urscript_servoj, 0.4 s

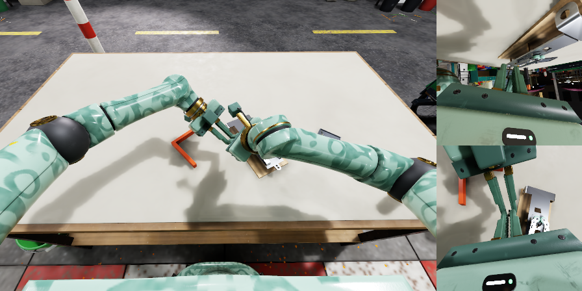R joints 61 33 -71 123 57 -95 53, 496 -52 97, 57 28 -77, 72 -62 31, 6. L joints 78 16 -81 63 145 -82 97, 515 -37 81, -35 -71 -61, 72 -62 30, 14. Torso joints 259. Base. Camera 172 -1 523, 58 -1 -81, -1 -100 0
servoj([1.0621, 0.5689, -1.2316, 2.1455, 0.9868, -1.6655, 0.9327]) # right
rq_move(241) # right
servoj([1.3550, 0.2751, -1.4147, 1.0957, 2.5254, -1.4264, 1.6901]) # left
rq_move(223) # left
set_torso([0.259])
set_base([0.000, 0.000, 0.0000])

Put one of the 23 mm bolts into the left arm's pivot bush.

servoj([1.0829, 0.6004, -1.2155, 2.1914, 1.0603, -1.7111, 0.9539]) # right
rq_move(255) # right
servoj([1.3843, 0.3204, -1.4059, 1.1190, 2.5566, -1.4789, 1.7076]) # left
